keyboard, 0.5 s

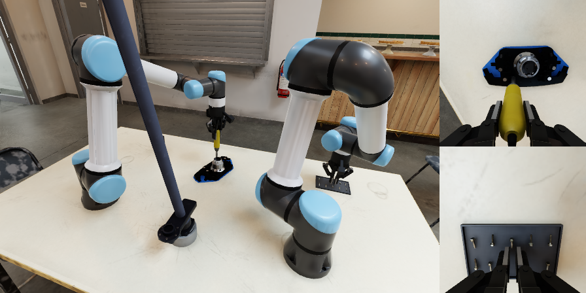R 532 641 867, 0 100 0, -94 0 34, 7. L -9 498 1039, 0 100 0, -63 0 -78, 29. Camera 682, 0 48 88, 100 -1 0

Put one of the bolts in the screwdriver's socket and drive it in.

L> f1 x10
